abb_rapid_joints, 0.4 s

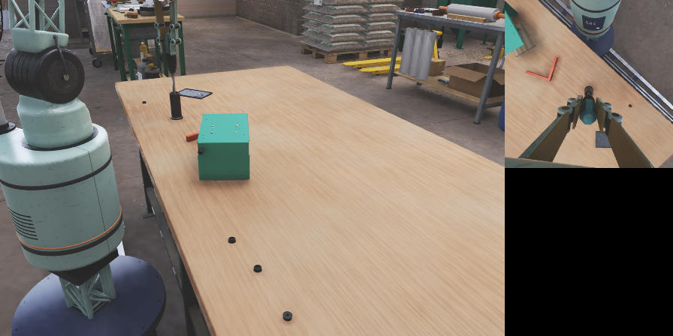R joints 0 8 129 0 43 5, 517 -5 269, -1 0 -100, 8 100 0, 34. Torso joints 15. Base. Camera -607 -960 538, 78 43 -46, 48 -88 0
MoveAbsJ [0.4,8.0,128.9,-0.4,43.4,4.5], vmax, fine, tool0;
g_MoveTo 33.7;
Set_torso [15.0];
Set_base [0.0,0.0,0.0];

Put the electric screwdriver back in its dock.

MoveAbsJ [0.4,11.5,132.5,-0.4,36.0,4.6], vmax, fine, tool0;
g_MoveTo 20.1;
Set_base [0.0,-0.1,0.0];
